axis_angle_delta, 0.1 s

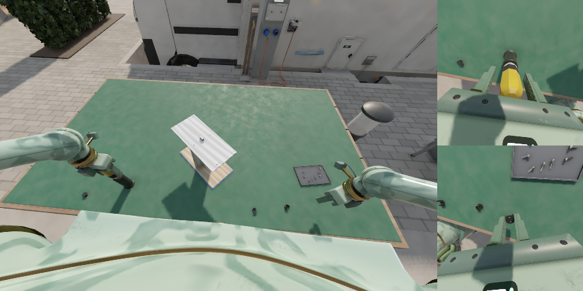R 287 -386 85, 0 18 -98, 44 -88 -16, 19. L 293 447 141, 1 0 -100, 1 -100 0, 60. Base. Head 5 57. Camera 112 7 677, 54 5 -84, 9 -100 0

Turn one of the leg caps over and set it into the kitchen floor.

right position: 1.5 4.1 2.4; rotation: 0.96 0.10 -0.27 9.0; gripper: 0.0
left position: 0.1 0.1 3.1; rotation: -0.25 -0.63 -0.73 0.1
